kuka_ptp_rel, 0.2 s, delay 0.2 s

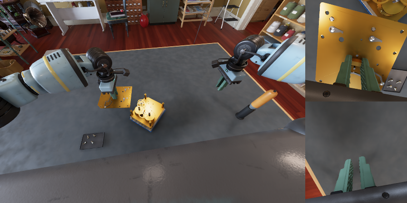R joints 100 66 -82 96 -95 88 -58, 492 -415 172, 0 0 -100, 100 -3 0, 14. L joints 101 27 -88 85 -99 87 -39, 543 129 143, 0 0 -100, -99 12 0, 18. Torso joints 449. Camera 161 -11 592, 57 -9 -82, -15 -99 0

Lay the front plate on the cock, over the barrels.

R: PTP_REL {A1 0.07, A2 0.03, A3 0.04, A4 0.06, A5 0.01, A6 0.06, A7 0.03}
L: PTP_REL {A1 1.25, A2 -1.99, A3 -1.70, A4 0.32, A5 1.09, A6 -0.83, A7 -11.60}
L: GRIP(0.0)
